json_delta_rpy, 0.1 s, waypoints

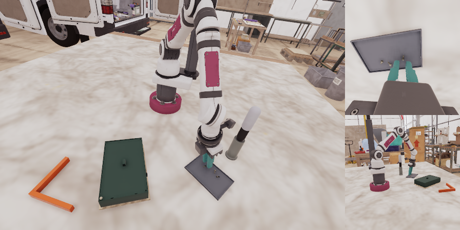R 329 245 791, -16 18 -97, -76 -65 1, 14. Camera 697 155 1258, -78 -12 -62, -23 97 10

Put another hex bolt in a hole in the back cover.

{"arm": {"position": {"x": 0.0, "y": 0.0, "z": -8.0}, "rotation": {"roll": 0.2, "pitch": 0.3, "yaw": -0.5}}}
